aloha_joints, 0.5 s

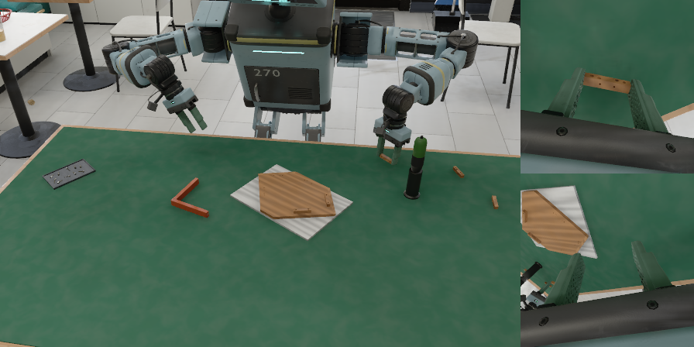R joints 102 68 -64 124 101 -73 81, 442 -219 934, 10 50 -86, -44 -75 -49, 56. L joints 139 86 -124 131 -97 77 2, 350 379 812, 0 -4 -100, -68 -73 3, 51. Torso joints 360. Base. Camera 1770 258 1752, -79 -17 -59, -18 98 -4
[2.426, 1.508, -2.161, 2.290, -1.690, 1.336, 0.042, 0.46, 1.776, 1.184, -1.119, 2.159, 1.768, -1.272, 1.415, 0.51, 0.360, 0.000, 0.000, 0.000]

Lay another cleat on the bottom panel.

[2.407, 1.347, -2.073, 2.265, -1.504, 1.237, 0.449, 0.36, 1.782, 1.067, -1.137, 2.263, 1.538, -1.168, 1.559, 0.41, 0.360, 0.000, 0.000, 0.000]
